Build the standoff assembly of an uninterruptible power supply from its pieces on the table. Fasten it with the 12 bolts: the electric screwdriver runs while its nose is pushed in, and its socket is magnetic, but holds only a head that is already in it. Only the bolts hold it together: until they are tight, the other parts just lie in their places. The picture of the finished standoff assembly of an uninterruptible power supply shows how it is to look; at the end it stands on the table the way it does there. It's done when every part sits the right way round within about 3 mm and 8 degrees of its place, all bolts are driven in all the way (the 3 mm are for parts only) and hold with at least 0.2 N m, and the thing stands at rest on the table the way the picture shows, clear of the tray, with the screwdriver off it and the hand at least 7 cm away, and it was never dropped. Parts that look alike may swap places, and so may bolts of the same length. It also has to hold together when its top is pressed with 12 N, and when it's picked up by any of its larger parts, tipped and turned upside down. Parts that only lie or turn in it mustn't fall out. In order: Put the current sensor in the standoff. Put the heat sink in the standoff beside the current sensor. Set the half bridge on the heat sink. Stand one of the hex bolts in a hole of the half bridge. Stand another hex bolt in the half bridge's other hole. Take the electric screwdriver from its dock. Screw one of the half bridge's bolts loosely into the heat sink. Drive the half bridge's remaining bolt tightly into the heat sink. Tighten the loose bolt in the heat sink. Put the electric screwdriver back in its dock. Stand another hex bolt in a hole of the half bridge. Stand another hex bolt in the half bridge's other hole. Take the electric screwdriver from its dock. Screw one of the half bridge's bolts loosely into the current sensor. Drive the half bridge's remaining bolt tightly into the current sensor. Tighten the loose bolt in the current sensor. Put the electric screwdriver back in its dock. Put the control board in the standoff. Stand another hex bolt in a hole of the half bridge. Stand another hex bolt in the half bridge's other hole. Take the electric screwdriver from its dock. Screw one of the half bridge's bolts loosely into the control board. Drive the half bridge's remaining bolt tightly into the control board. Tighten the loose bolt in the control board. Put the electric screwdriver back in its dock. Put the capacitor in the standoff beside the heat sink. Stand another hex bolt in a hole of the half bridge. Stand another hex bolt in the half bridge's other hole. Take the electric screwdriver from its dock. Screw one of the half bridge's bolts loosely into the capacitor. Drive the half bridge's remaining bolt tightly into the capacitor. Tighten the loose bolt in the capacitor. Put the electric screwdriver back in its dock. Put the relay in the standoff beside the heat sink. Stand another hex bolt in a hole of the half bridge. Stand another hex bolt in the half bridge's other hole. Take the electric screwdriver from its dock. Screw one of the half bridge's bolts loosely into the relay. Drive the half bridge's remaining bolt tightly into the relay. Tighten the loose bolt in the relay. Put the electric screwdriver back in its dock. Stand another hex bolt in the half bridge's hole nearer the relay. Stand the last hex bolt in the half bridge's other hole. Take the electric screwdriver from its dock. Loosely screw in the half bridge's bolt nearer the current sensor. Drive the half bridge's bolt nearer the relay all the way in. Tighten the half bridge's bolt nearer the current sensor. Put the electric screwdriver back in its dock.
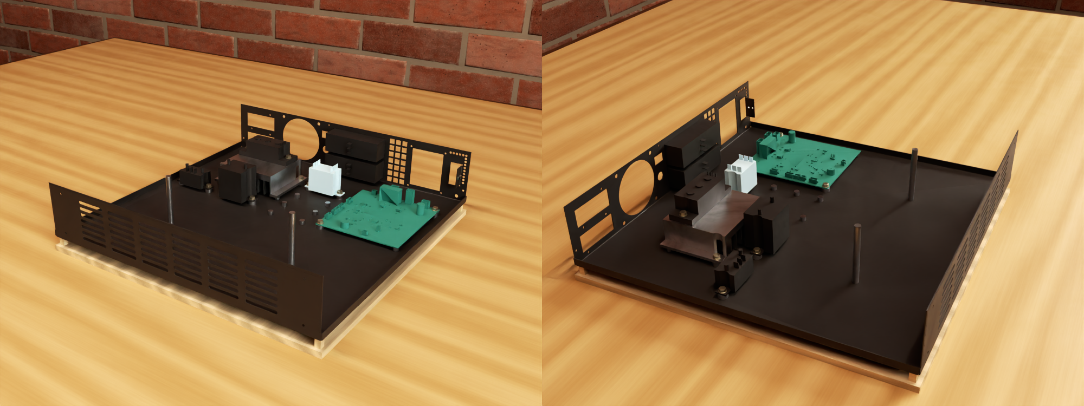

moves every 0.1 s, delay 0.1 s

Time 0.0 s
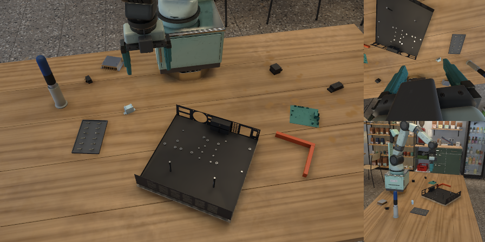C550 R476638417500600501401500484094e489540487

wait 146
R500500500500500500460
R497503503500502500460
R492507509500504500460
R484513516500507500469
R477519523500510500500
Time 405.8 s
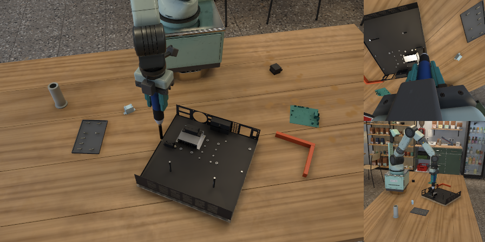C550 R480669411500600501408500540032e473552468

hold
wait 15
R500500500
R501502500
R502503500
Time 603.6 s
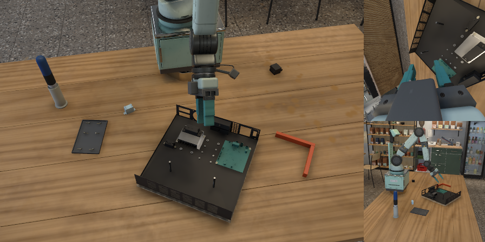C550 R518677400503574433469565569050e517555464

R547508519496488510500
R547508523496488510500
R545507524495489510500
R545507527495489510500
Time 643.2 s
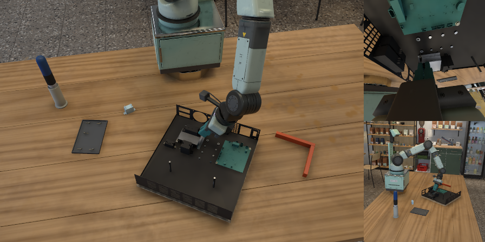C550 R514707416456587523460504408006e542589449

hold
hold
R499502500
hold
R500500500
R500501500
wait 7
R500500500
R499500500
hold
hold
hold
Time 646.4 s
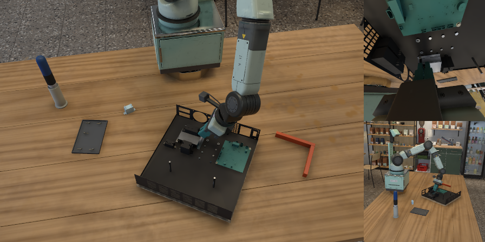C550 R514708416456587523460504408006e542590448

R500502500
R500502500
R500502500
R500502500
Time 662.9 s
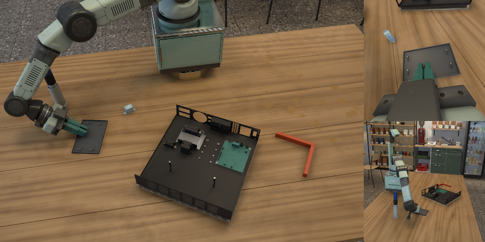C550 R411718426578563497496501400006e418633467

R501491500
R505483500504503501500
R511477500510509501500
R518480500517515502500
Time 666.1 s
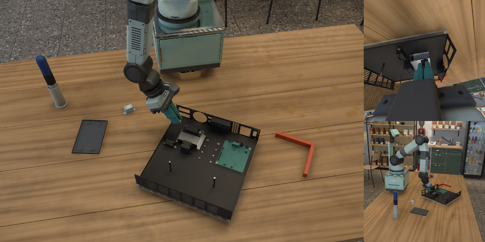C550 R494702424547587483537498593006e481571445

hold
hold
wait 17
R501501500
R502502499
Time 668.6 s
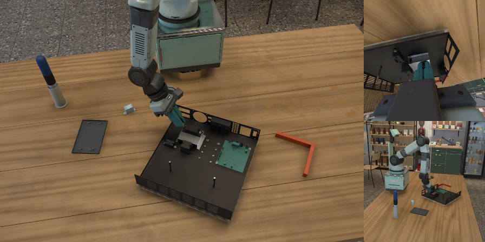C550 R496705424547587483539497592006e482574443

R502503499
R501503499
hold
R500501500
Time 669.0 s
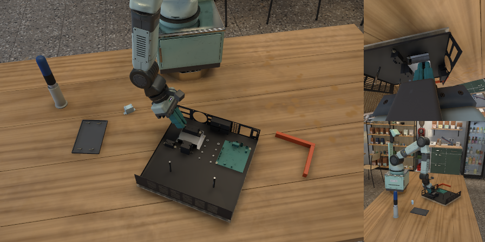C550 R497707423547587483539497592006e483575442

R500501500
R500501500
R500501500
R500501499
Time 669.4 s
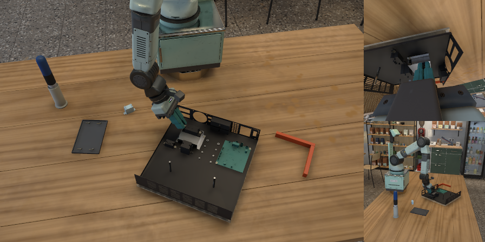C550 R497707423547587483539497592006e483576442

R500501499
R500501500
hold
hold
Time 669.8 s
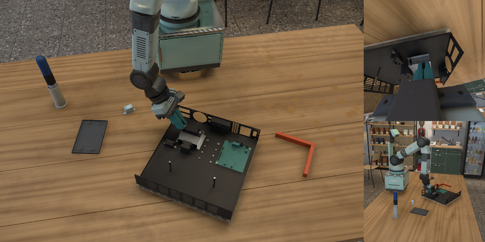C550 R497707423547587483539497592006e483576441

R500501500
hold
hold
R500501500
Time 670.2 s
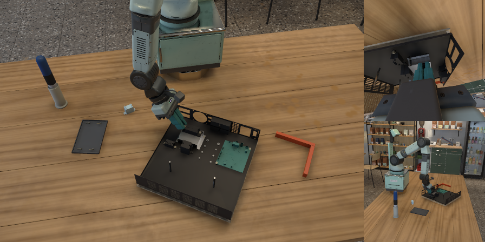C550 R497708423547587483539497592006e482576441

hold
R500502500
R500502500
R500502500
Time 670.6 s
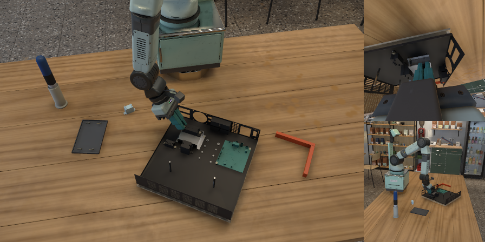C550 R497708423547587483539497592006e482577441

R500502500
hold
R500501500
R500502499
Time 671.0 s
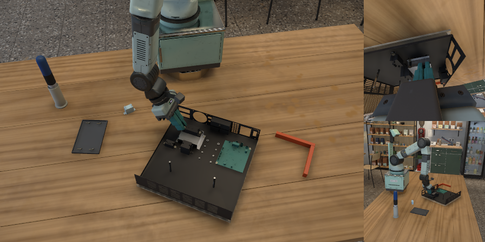C550 R497709423547587483539497592006e482578441

hold
R500500500
hold
hold
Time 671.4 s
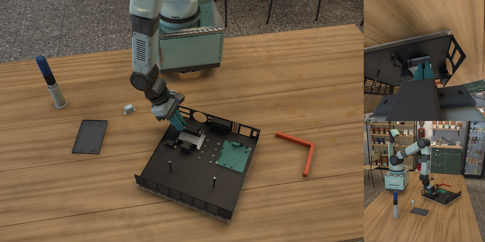C550 R497709423547587483539497592006e482578440

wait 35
R500499500
R500499500500500500514
R500499500500500500509
hold
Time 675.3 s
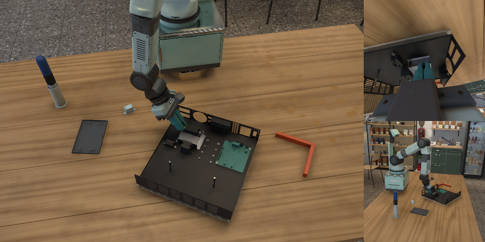C550 R497709423547587483539497592012e482577441

hold
hold
R500496500
R498491500
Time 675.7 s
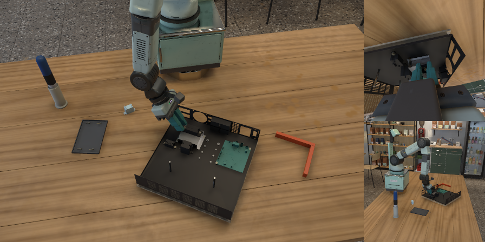C550 R497708423547587483539497592015e482577441

R495485502500499500500
R491478504499497501540
R480471507496490504540
R469468510493483507540
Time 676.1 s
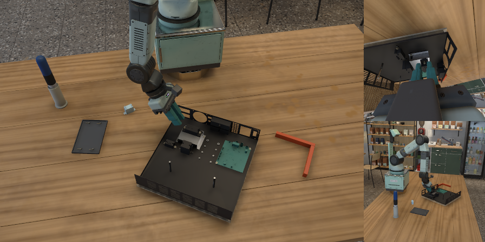C550 R494700424546587483535499594018e482571445

R463469513492480508533
R462471513492478508500
R461473514492477508500
R459473514492476508500
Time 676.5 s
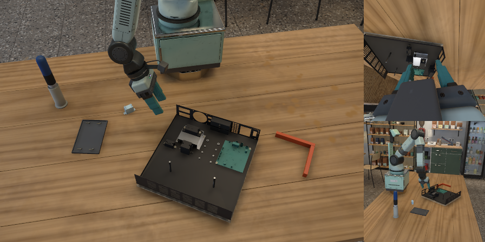C550 R478687430540590486504514599058e480560456

R458475514492475508500
R457477514493475509500
R457479515493475509500
R454479515493473509500
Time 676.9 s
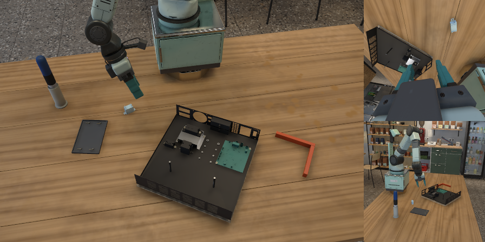C550 R459676436533594488465524591058e476552466

R455481516494472508500
R457482515495473508500
R454482515495473508500
R455483515495472508500
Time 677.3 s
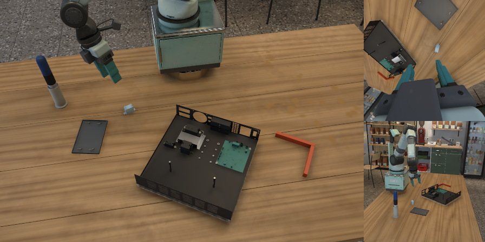C550 R439667443526596491429525565058e472549473

R455483515496471508500
R455485515497472508500
R452486516497471508500
R454487516498471507500
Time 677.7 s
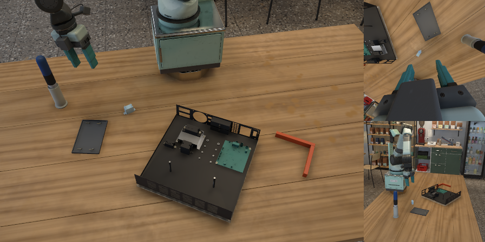C550 R419660450517598494405518527058e466548478

R452488517498470507500e484505504
R452491517499470507500
R451495517499469507500
R453498515500470507500
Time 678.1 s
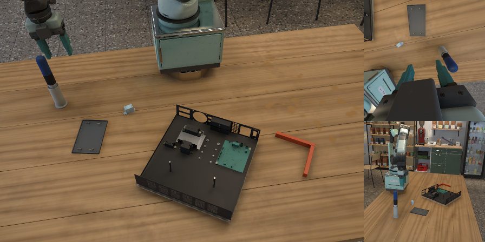C550 R398655457509600498402508481058e458551480

R457500515501473506500
R465503512501477505500
R477508507500485504500
R488511503500493502500
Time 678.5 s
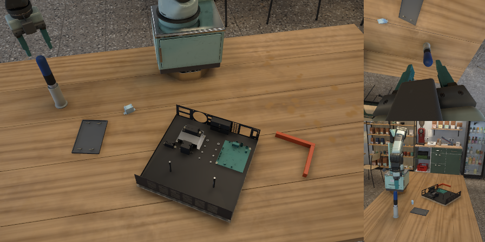C550 R380656463502600500416502446058e448555483

R496507501500498501500
R499502500
R500500500500500500500
hold
hold
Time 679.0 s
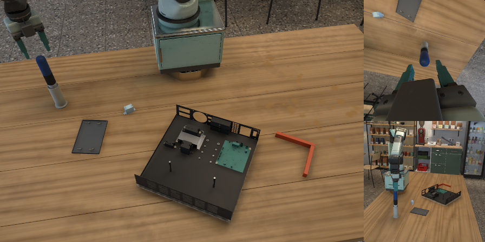C550 R379659464501600500418501443058e445557482

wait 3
R500501500
R500509500
R500519500
R499529500
R499536501501500500500
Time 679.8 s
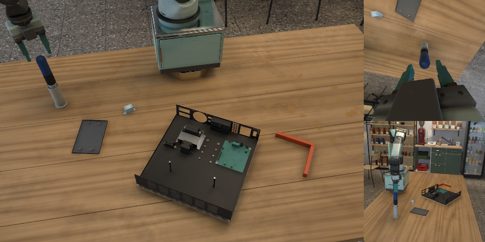C550 R379663464501600500418501443058e444559482

R499534501
R500526500
R500519500
R500512500500500501460
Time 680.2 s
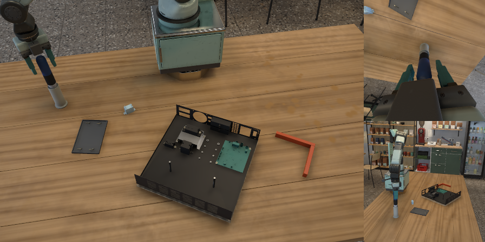C550 R378677464501600501418501443058e438565479

R500505500500500501460
R500501500500500500460
R500500501500500500462
R499500500
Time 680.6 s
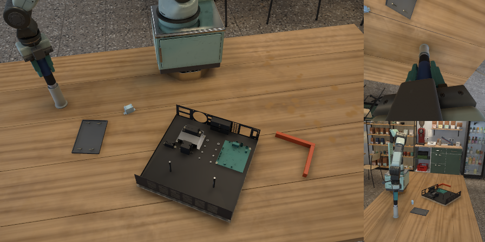C550 R378680464500600501418501443033e437566478

hold
hold
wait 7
R499496500
R499491500
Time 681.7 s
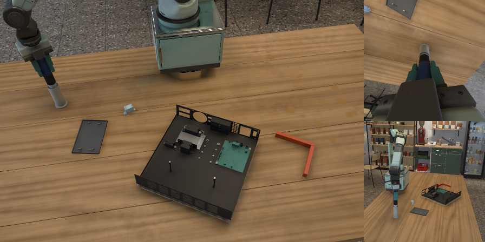C550 R378680464501600501418501443033e437567478

R500480500
R500468500
R499459500
R499455500499500499500e517483507
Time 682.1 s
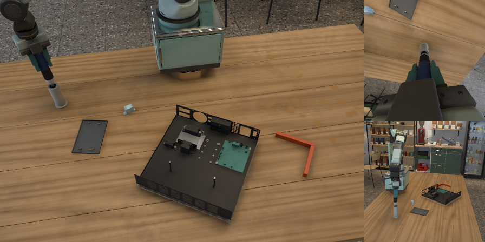C550 R378672464500600501418501443033e440562480

R500457501
R500461501
R500470500
R500479500
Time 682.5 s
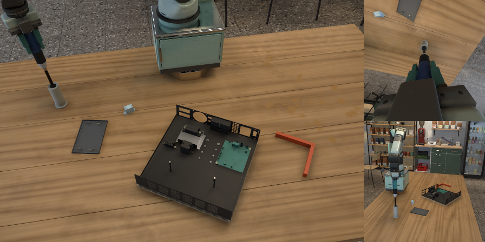C550 R378656464501600500418501443033e447556483

R499489500
hold
hold
hold
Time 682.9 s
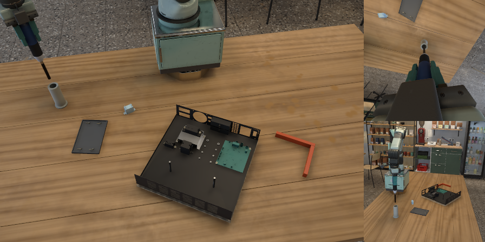C550 R378648464501600501418501443033e448554484

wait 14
R505499498500501500500
R513500495500503500500
R525501491500505500500
R537502486500508500500
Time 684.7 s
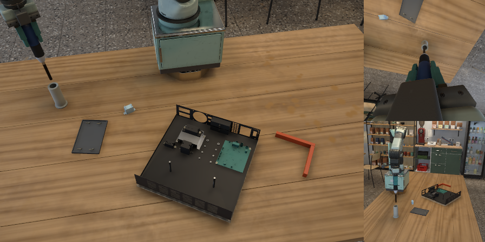C550 R380648463501600500417501444033e450553484

R546503482500510500500
R550503482500510500500
R550503482500510500500
R550503483500511499500
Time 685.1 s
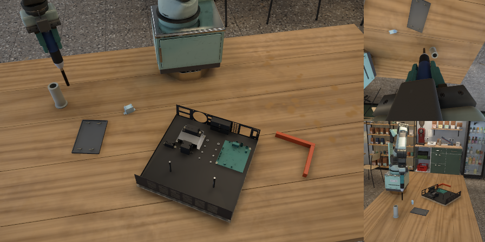C550 R399650456500600500410500456033e462547484

R550503483500511499500
R550503482500511499500
R549503482500510500500
R550503481500510500500
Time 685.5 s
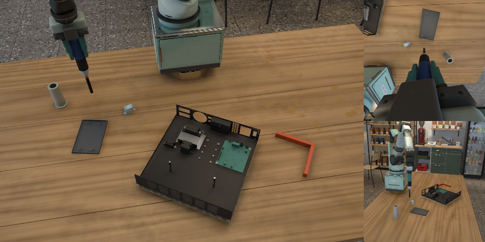C550 R421652449500600501404501472033e474543485

R549504482500511499500
R551504482500511499500
R549504483500511500500
R549503482500511500500
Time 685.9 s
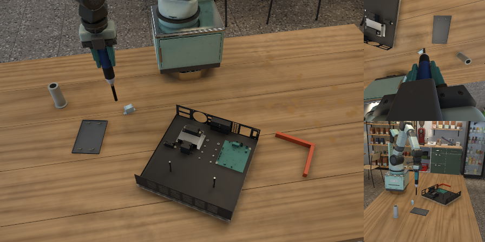C550 R443654441500600501401500488033e483541486

R551503482500511499500
R549503482500510499500
R549503482500510500500
R549503482500511500500
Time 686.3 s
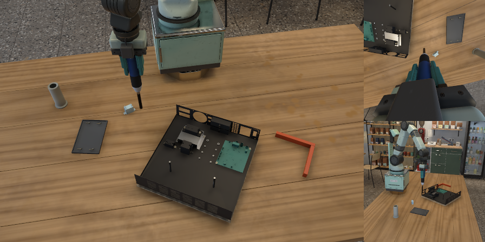C550 R465656433500600501400500504033e491540485

R549503482500511500500
R549503481500511499500
R548503481500510499500e523507488
R549504481500510500500
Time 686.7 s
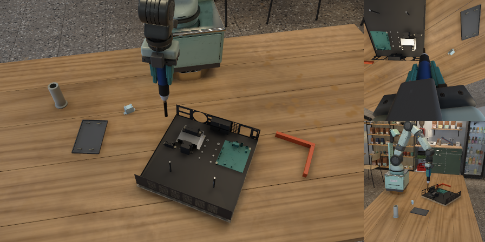C550 R487658425500600501402500521033e499542481

R548504482500510500500
R544504484500510500500
R535506488500508500500
R521510493500504499500
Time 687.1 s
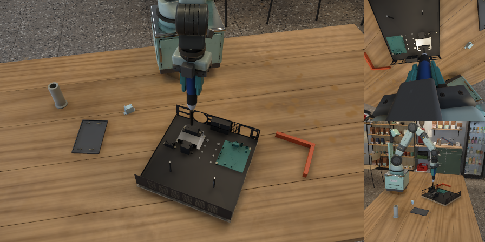C550 R508660417500600501406499535033e510546476

R511510496500502499500
hold
R500500500
hold
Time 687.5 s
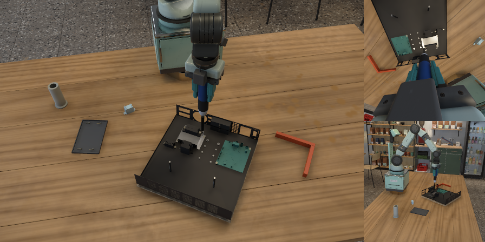C550 R514664415501600501408500539033e513548473

hold
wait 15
R499501500
R498503501
R497504501
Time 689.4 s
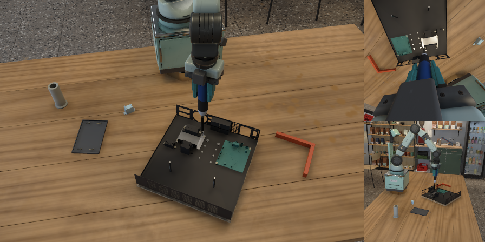C550 R513664415501600501408500539033e513548473

R497504501
R498503502
R499502501
R499501500
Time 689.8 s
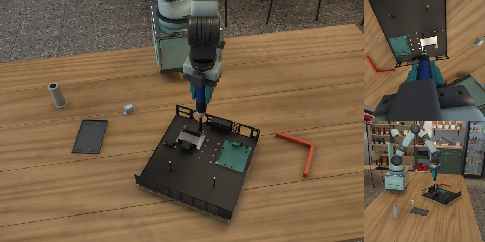C550 R512666416501600501408500539033e513549472

R499501500
hold
R499500501
R499500501
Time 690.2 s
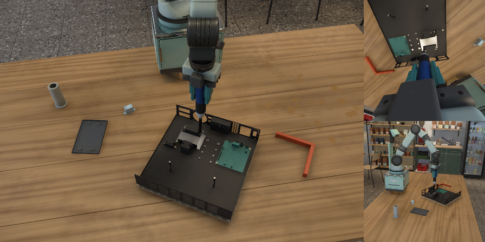C550 R512667416501600501408500539033e513549471

R500500500
R500500500
R500501500
R500499500
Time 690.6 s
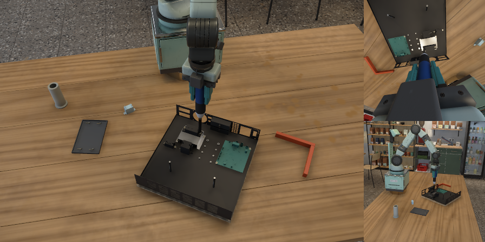C550 R512667416501600501408500539033e513549471

hold
hold
hold
hold
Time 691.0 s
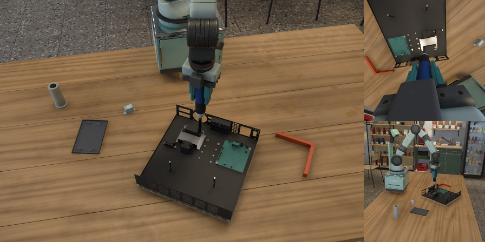C550 R512667416501600501408500539033e513549471

hold
hold
hold
R500500500
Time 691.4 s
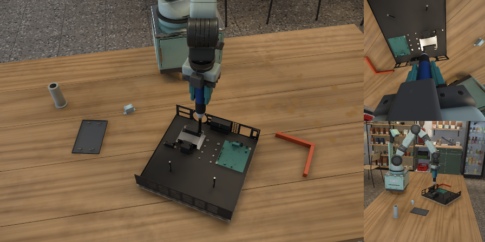C550 R512667416501600501408500539033e513549471

R500501500
R501501500500491501500
R502501499500479501500
R501501498500472500500
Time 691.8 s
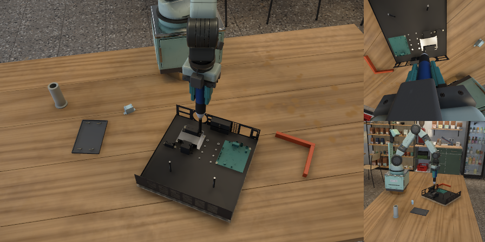C550 R512667416500600501406500534033e512549471

R499499498499470500500
R498499499499470500500
R497499500499470500500
R497499501499471500500
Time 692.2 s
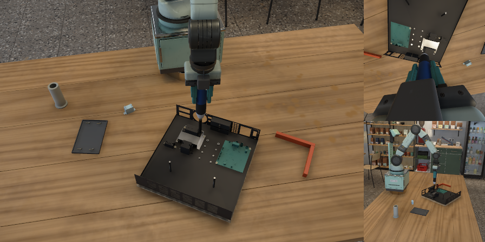C550 R512668416500600502400500490033e509549470

R498499502499471501500
R499499502499470501500
R501499502500471501500
R502499501500470501500
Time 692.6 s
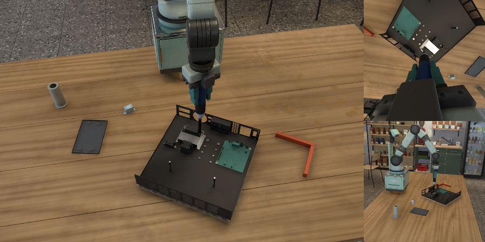C550 R511668416501600501415501448033e505548470

R503499500500470501500
R502499499500470501500
R501499498500471500500
R499499498500471500500
